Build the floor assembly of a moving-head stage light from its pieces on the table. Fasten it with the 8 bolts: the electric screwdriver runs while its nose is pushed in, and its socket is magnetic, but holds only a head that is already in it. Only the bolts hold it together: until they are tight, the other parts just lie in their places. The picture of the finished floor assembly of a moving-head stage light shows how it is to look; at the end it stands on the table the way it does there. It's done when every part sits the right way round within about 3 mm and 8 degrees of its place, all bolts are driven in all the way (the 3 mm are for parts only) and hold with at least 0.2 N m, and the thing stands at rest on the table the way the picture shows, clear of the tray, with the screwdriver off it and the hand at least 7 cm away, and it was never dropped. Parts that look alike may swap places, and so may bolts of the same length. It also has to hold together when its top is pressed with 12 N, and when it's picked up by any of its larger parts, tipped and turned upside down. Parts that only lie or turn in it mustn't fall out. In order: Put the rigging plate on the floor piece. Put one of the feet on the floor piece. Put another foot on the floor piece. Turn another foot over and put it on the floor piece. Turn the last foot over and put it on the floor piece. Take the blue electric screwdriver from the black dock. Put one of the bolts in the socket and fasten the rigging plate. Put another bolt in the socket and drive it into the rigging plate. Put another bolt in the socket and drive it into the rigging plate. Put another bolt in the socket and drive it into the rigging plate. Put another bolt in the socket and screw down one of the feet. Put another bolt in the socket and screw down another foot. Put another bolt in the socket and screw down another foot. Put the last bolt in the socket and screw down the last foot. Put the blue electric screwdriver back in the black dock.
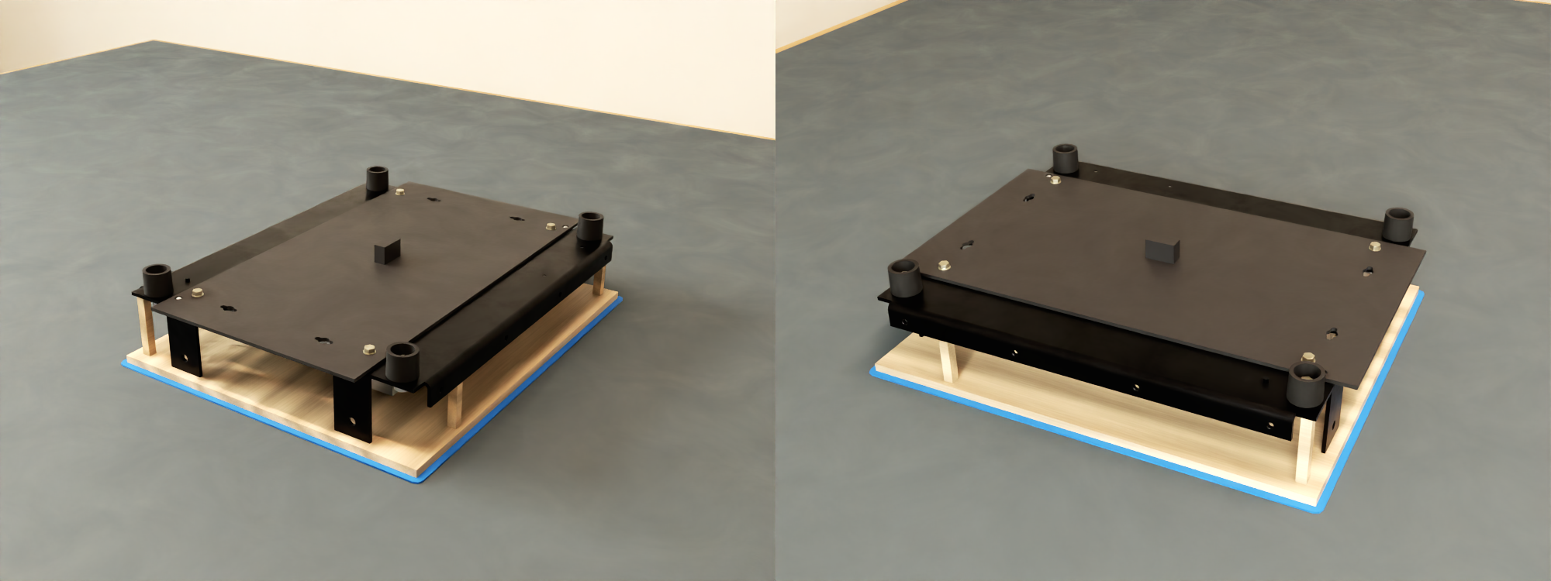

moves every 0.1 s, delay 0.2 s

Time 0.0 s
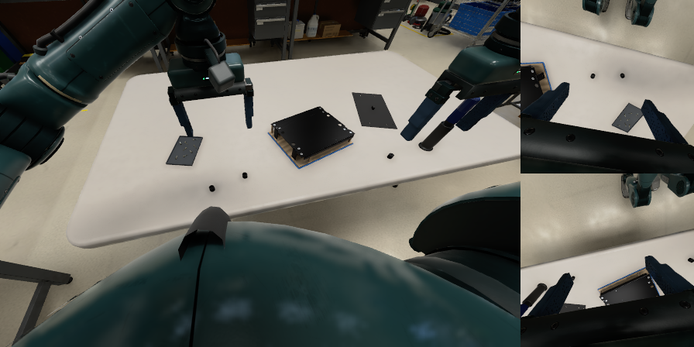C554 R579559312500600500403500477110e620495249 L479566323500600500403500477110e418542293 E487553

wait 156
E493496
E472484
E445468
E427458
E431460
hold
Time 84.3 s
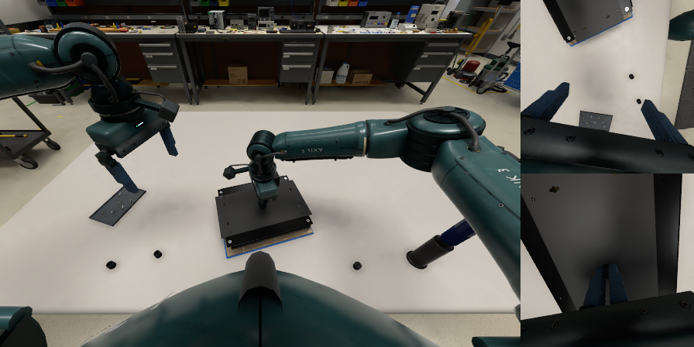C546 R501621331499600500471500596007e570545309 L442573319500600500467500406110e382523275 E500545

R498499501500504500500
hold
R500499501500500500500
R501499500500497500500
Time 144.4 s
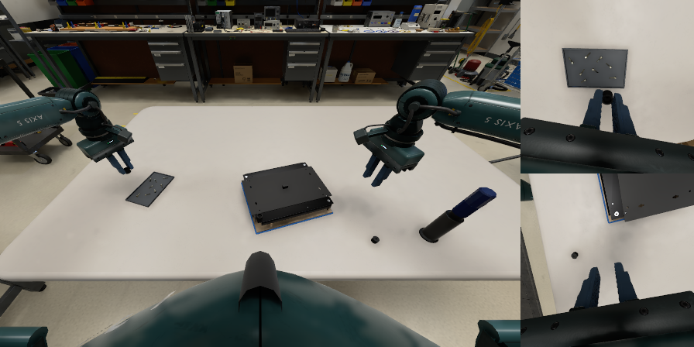C546 R574594332499600500472500596023e623535274 L393606352500600500452500412016e382539278 E500545

B503474500
B503471500
B503469500
B503468500
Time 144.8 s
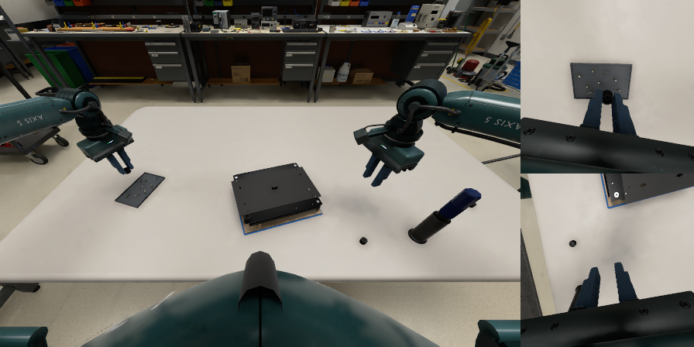C546 R574594332500600500471500596023e623535274 L393606352500600500452500412016e382539279 E500545

B504466500
B504464500
B504462500
B503461500
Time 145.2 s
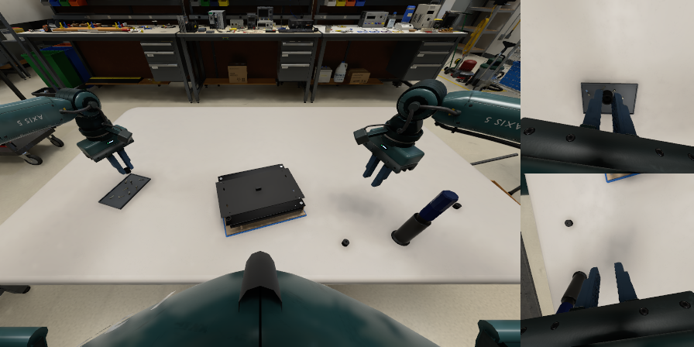C546 R574594332499600500471500596023e623535274 L393606352500600500452500412016e382539279 E500545

B504461500
B504460501
B504460501
B504461500
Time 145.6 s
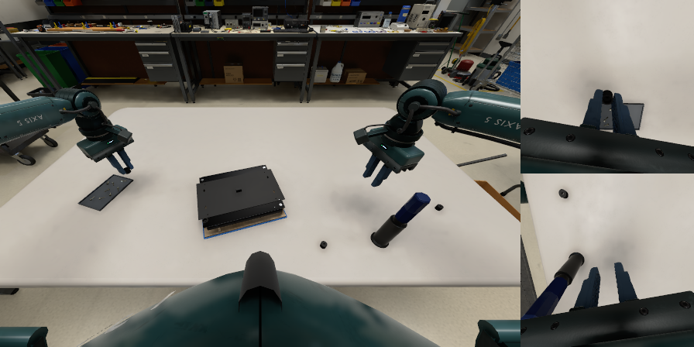C546 R574594332499600500471500596023e623535274 L393605352500600500452500412016e382539279 E500545

B504461500
B504462500
B503463500
R500500500 B503465500
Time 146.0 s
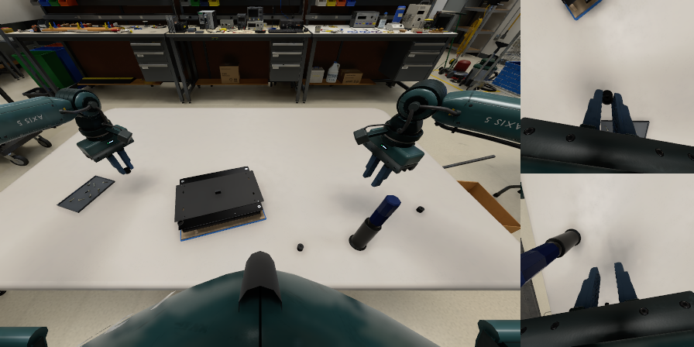C546 R574594332499600500471500596023e623535274 L393606352500600500452500412016e382539279 E500545

B503467500
B504468500
B503470500
B503472500
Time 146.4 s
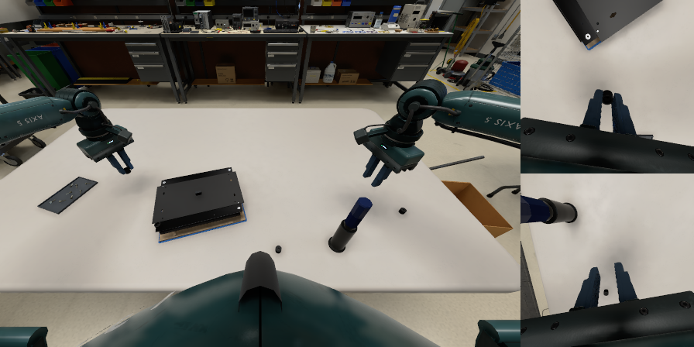C546 R574594332499600500471500596023e623535274 L393605352500600500452500412016e382539279 E500545

B502475500
B502478500
B502481500
B502485500
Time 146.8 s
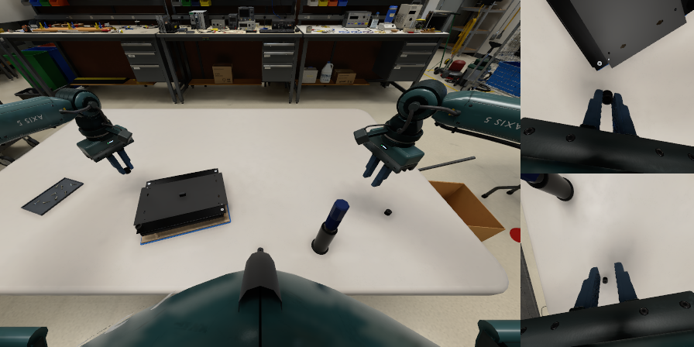C546 R574594332499600500471500596023e623535274 L393605352500600500452500412016e382539279 E500545

B501488500
B501491500
B501494500
hold
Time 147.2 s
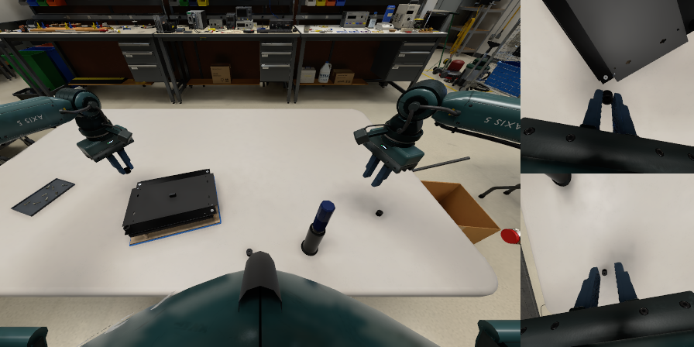C546 R574594332499600500471500596023e623535274 L393606352500600500452500412016e382539278 E500545

hold
hold
hold
hold
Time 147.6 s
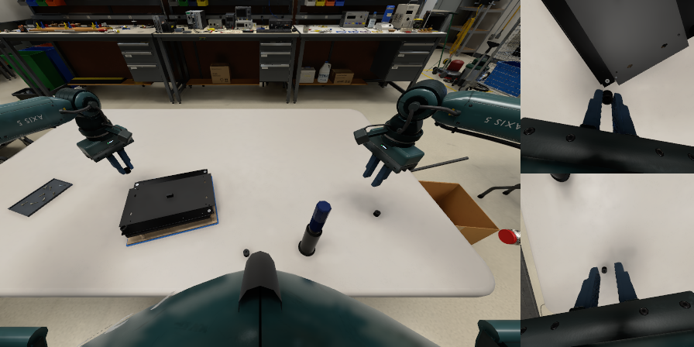C546 R574594332499600500471500596023e623535274 L393606352500600500452500412016e382539278 E500545

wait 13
L500502501
L500505501
L501509501
L502512502
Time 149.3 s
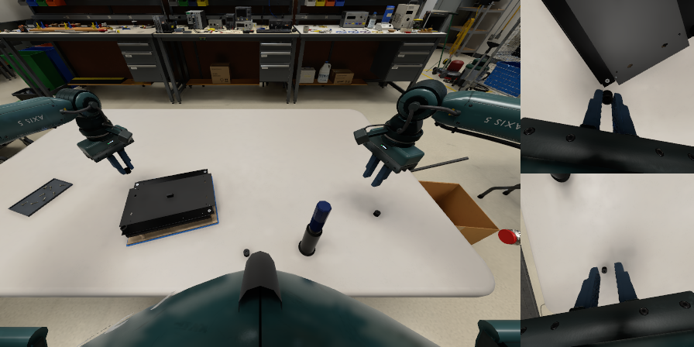C546 R574594332499600500471500596023e623535274 L393606352500600500452500412016e382539279 E500545

L502513502
L501512502
L500509501
L500505501
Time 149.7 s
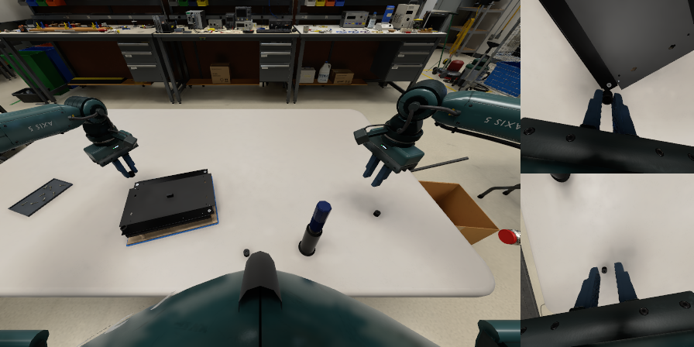C546 R574594332499600500471500596023e623535274 L393611353500600500452500412016e383541280 E500545

L500502501
hold
hold
hold
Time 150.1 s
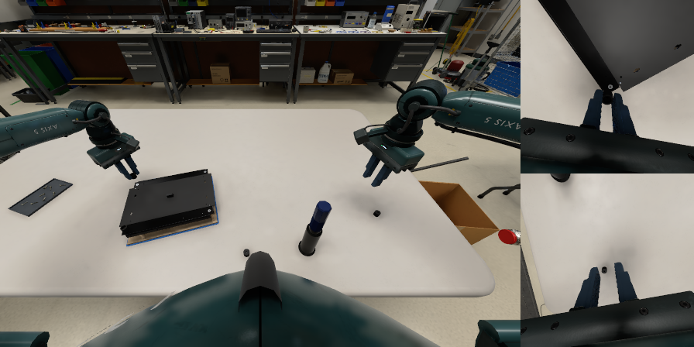C546 R574594332499600500471500596023e623535274 L393613354500600500452500412016e384542281 E500545

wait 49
L500501499
L500502499
L500504498
L499506498
L499506497
L499506498
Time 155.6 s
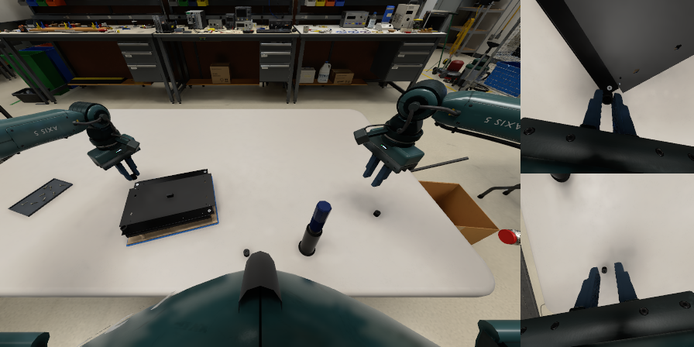C546 R574594332499600500471500596023e623535274 L393614353500600500452500412016e383542280 E500545

L500506498
L500506499
L500505499
L500505500
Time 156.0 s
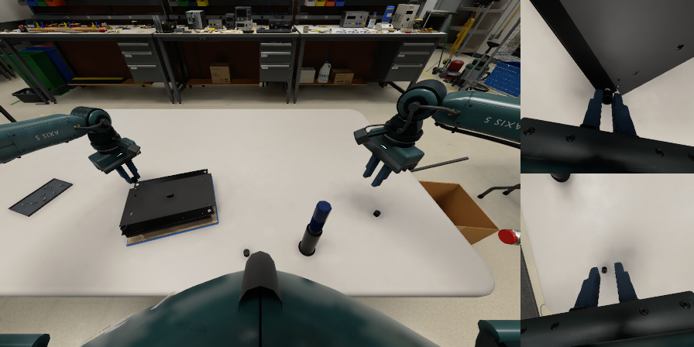C546 R574594332499600500471500596023e623535274 L393617352500600500452500412016e383543280 E500545

L500506500
L500506500
L500504500
L501503500
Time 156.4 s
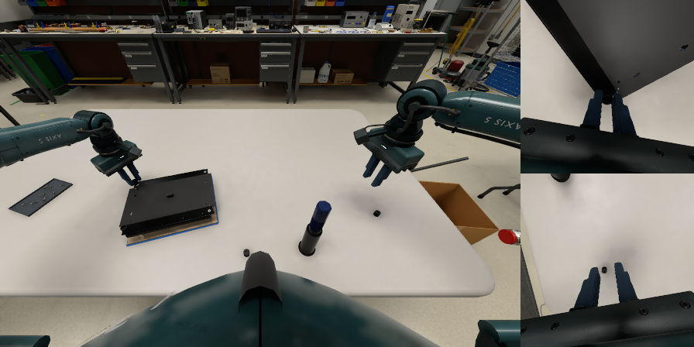C546 R574594332499600500471500596023e623535274 L393619352500600500452500412016e383544280 E500545

L501503500
hold
L500502500
L500500500
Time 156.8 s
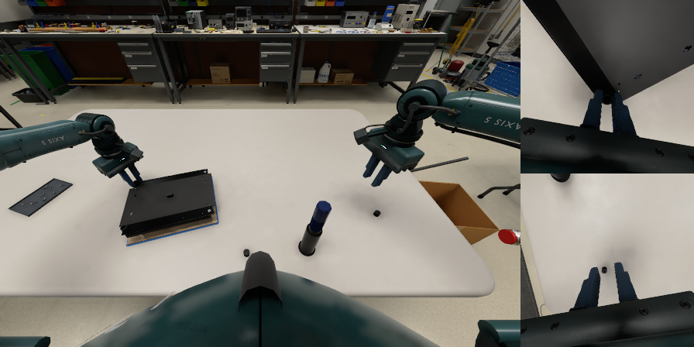C546 R574594332499600500471500596023e623535274 L393621352500600500452500412016e383545280 E500545

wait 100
R500500500500500500505 L500500500500500500515
R498498503 L500500500500500500512
R494495506500501500500
R487492511500502500500
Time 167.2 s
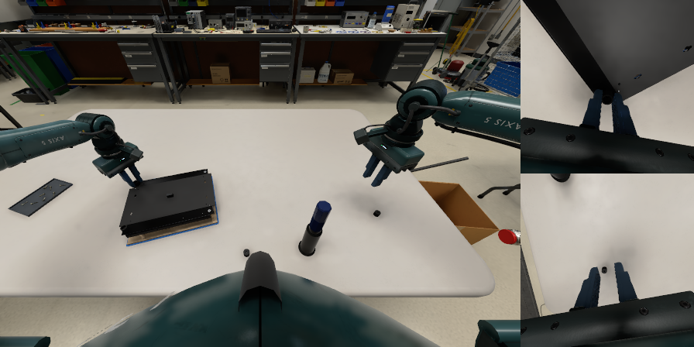C546 R574594332499600500471500596027e623535274 L393621352500600500452500412021e383545280 E500545

R479490513500503500500
R469491511500503500500
R460493508500504500500
R454498502500504500500 L500497500
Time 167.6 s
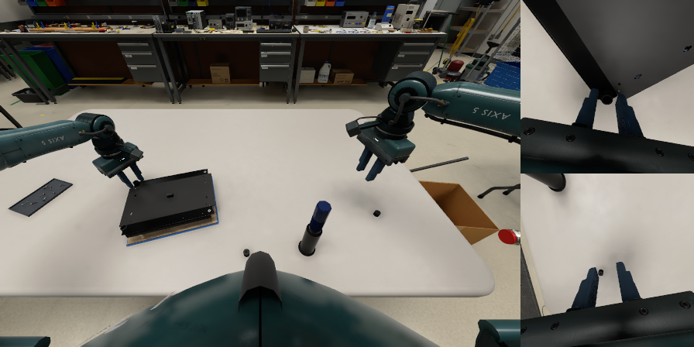C546 R569591336499600500474500597028e619533279 L393621352500600500452500412028e383545280 E500545

R452503496500504500500 L500493500
R452508490500504500500e476497521 L502486499
R453510487500504500500 L505479497
R454512484500504501500 L511471493
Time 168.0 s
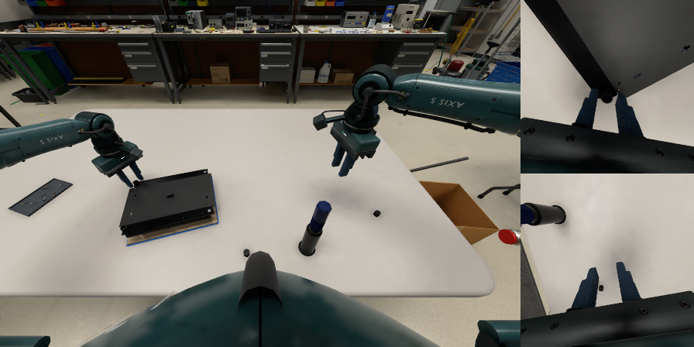C546 R550590337500600499480501598028e609532290 L393619352500600500452500412028e383544280 E500545

R456513482501504501500 L516467489
R457514480500505500500 L525465483
R457515479500505500500 L532468478
R458517477500504501500e470504515 L538474475
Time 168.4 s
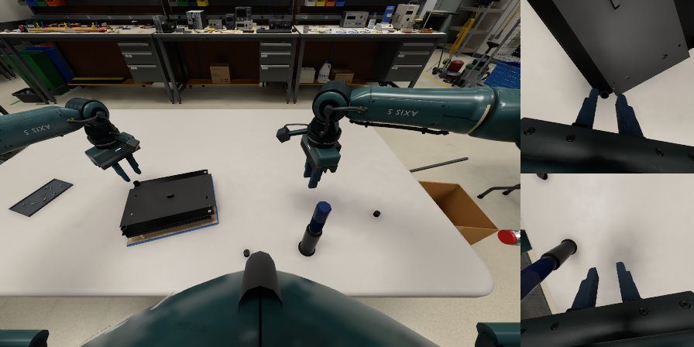C546 R531596331500600500486500599028e598533298 L398608349500600500452500412028e381540277 E500545

R460518476500504501500 L540481474
R461519474500504500500 L538487475
R463520473500504500500 L533494478
R467522471500503500500 L525499483
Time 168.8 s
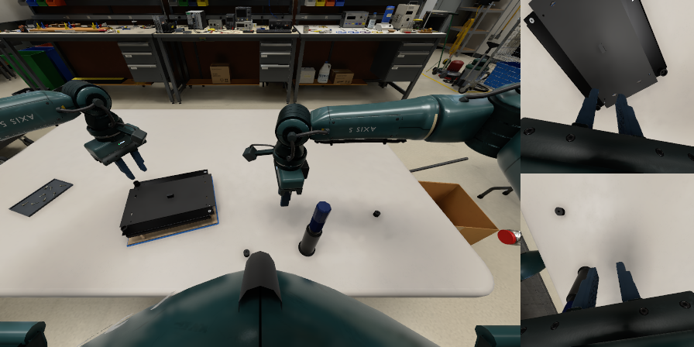C546 R513603321500600500493500600028e585535304 L413597339500600501452500412028e378536273 E500545

R471524469500503501500 L517501489
R477524470500503501500 L508501494
R483522473
R489517479
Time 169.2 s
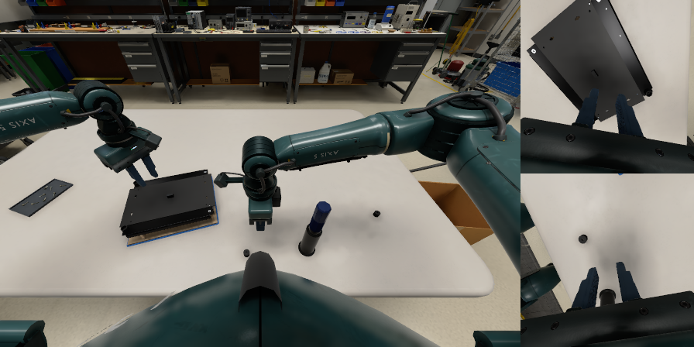C546 R498612308500600500498500600028e572540308 L424595332500600500452500412028e378535273 E500545

R494511486
R497506493
hold
hold
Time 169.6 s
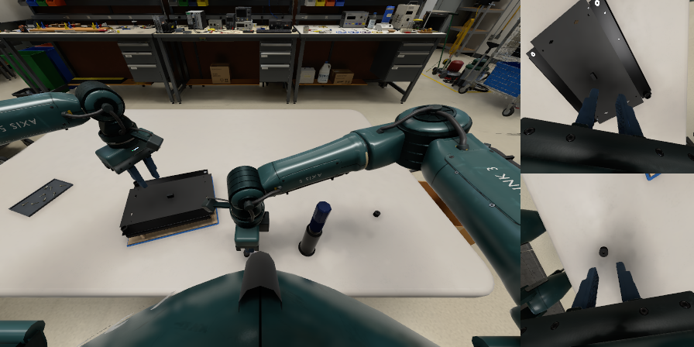C546 R493620299500600500499500600028e565545309 L425595331500600500452500412028e378535273 E500545

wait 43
R500501500
R499504500
R497509500
R495514500
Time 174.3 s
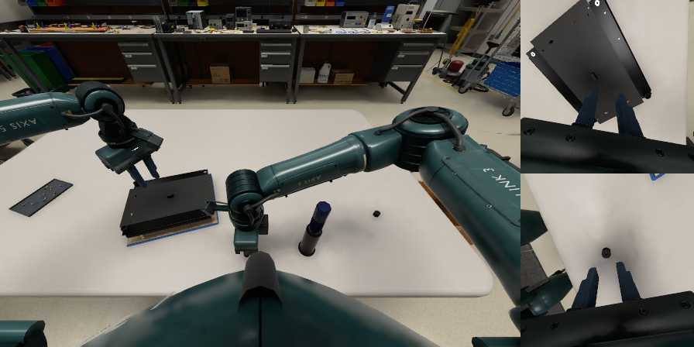C546 R493620299499600500499500600028e565546309 L425595331500600500452500412028e378535273 E500545

R494518501
R495519500
R497518500
R499514500
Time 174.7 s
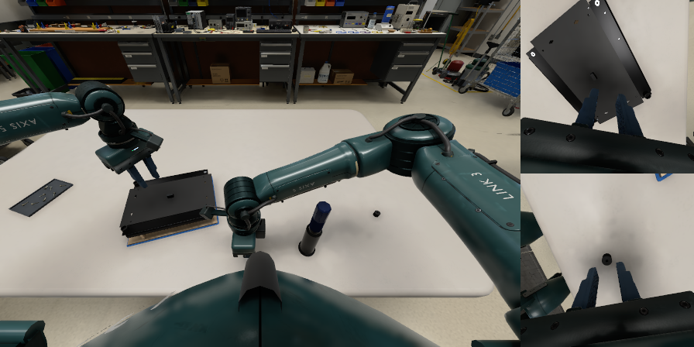C546 R491626299500600500499500600028e563549309 L425595331500600500452500412028e378535273 E500545

R500510501
R500506500
hold
hold
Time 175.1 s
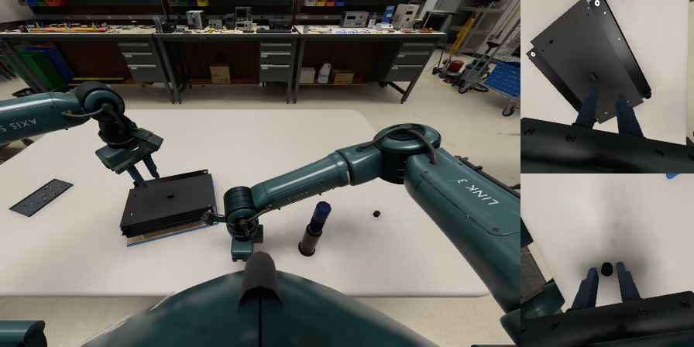C546 R490632299499600500499500600028e561553309 L425595331500600500452500412028e378535273 E500545

R500500500
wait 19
R500500500500500500472
hold
hold
hold
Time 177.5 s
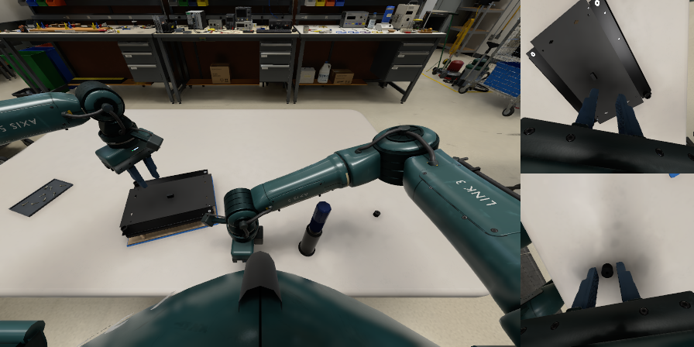C546 R490633299499600500499500600027e561553309 L425595331500600500452500412028e378535273 E500545

hold
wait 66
R500499500
R500495500
R499489502500500503500e505491501
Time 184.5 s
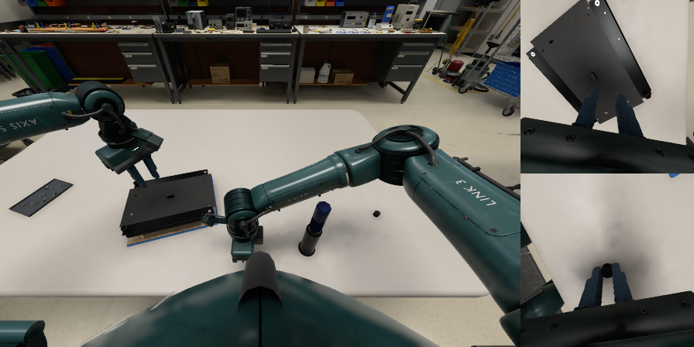C546 R490633299499600500499500600016e561553309 L425595331500600500452500412028e378535273 E500545

R499481506500500508500
R498472511500500514500 L501498500500499499500
R497464515500500521500 L504494500500498496500
R497459519500500527500 L508489499500497491500
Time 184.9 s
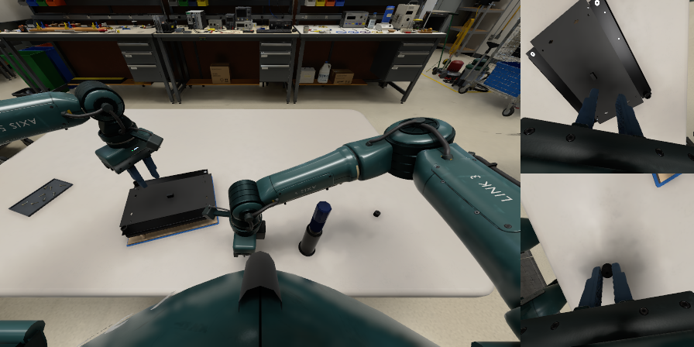C546 R490626300492600500499500600016e564550309 L425595331500600500452500412028e378535273 E500545

R497456522499500532500 L516482498500495483500
R499454523499500534500 L525476496499493476500
R502454525500500534500 L534472494497491470500e492502485
R504454526500500534500e544517471 L541471492495490466500
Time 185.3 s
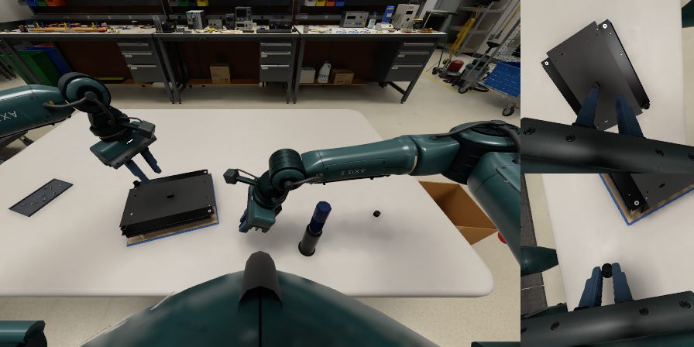C546 R489608309452588499499501600016e586549304 L430589331519598501458508409028e377535270 E500545

R507454526500500535500 L546472492494490464500
R510453525500500535500 L549475491493491463500
R514454524500500534500 L551478490492491463500
R517454520500500533500 L552479489490493463500
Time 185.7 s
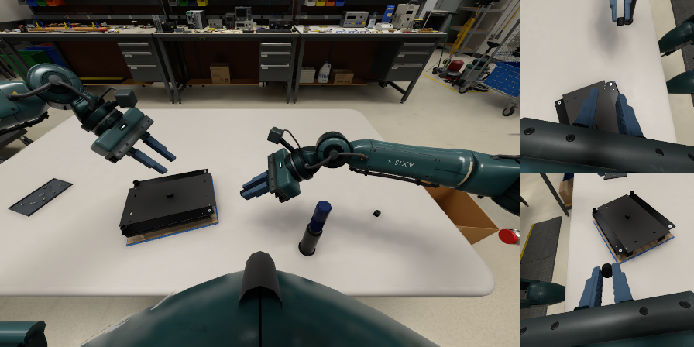C546 R491587320416554499499500600016e605555292 L448577327563578500479518404028e374537264 E500545

R517458510500500529500 L551481489490495464500
R515464500500500523500 L550482491490496466500
R510472491500500516500 L548484491490497470500
R505482486499500510500 L545487491492498475500
